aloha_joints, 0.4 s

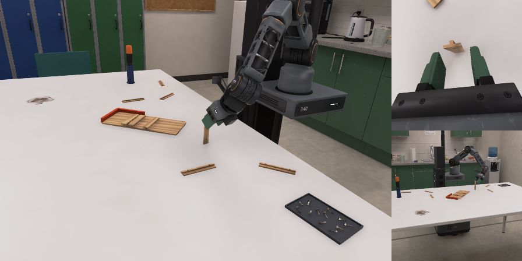R joints 60 49 89 -46 64 134, 197 -476 95, -64 -18 -75, -27 96 0, 42. Torso joints 480. Base. Camera 991 -933 469, -82 41 -41, 43 90 3
[1.043, 0.857, 1.554, -0.803, 1.112, 2.336, 0.44, 0.480, 0.000, 0.000, 0.000]

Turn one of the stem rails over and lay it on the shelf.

[1.051, 0.854, 1.555, -0.806, 1.110, 2.330, 0.44, 0.480, 0.000, 0.000, 0.000]
